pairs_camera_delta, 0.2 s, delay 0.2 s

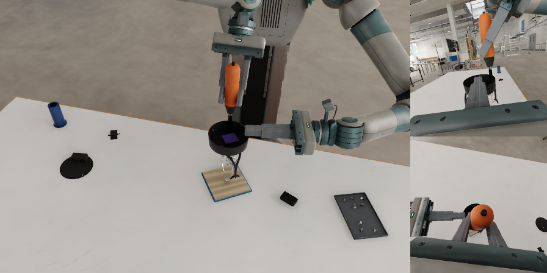R 66 -95 933, -14 98 16, -97 -17 19, 36. L 119 -16 961, -100 -3 9, 8 -68 73, 0. Base. Camera 1626, -1 -73 -68

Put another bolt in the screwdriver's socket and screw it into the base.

R: position x=+0 y=+3 z=+1 rotation rx=-0.2 ry=+0.1 rz=-0.1 grip=-10 | L: position x=+0 y=+0 z=+0 grip=+1
